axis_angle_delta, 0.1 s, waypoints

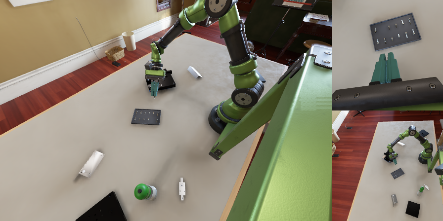R 365 145 81, -32 52 -79, 85 53 0, 5. Camera 28 444 537, 38 -45 -81, -76 -65 0

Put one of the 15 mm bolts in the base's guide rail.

position: 3.8 -5.1 0.9; rotation: -0.86 -0.51 -0.03 16.7; gripper: 0.0
